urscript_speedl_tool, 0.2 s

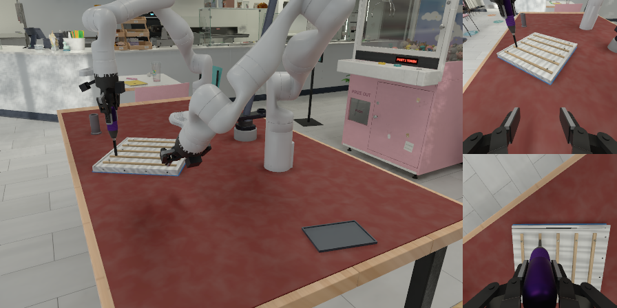R -414 314 1164, 0 100 0, 11 0 99, 35. L -144 371 908, -36 64 68, 88 0 47, 60. Camera 489, 0 36 93, 100 0 0

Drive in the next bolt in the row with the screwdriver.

speedl(in_tool([0.000, 0.000, 0.000, 0.00, 0.00, 0.00]), a=5) # right
rq_move(254) # right
speedl(in_tool([0.000, 0.000, 0.000, 0.00, 0.00, 0.00]), a=5) # left
rq_move(75) # left
